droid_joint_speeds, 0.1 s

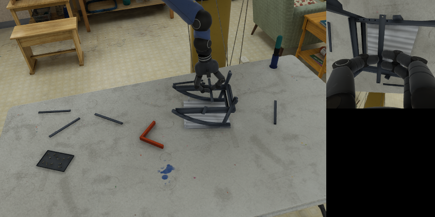R joints 95 45 -119 84 -58 12 -125, 858 -369 165, 5 16 -99, -25 -95 -17, 5, tips 0 -16 159, 15 12 160, -15 12 160. Torso joints 831. Base. Camera 1898 -788 1038, -74 12 -66, 23 97 -7

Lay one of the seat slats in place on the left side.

[-0.15, -0.11, 0.14, -0.08, 0.15, 0.10, 0.07, 1.00, 0.000, 0.000, 0.000, 0.000, 0.000, 0.000, 0.000, 0.000, 0.000, 0.000, 0.000, 0.000, 0.00]
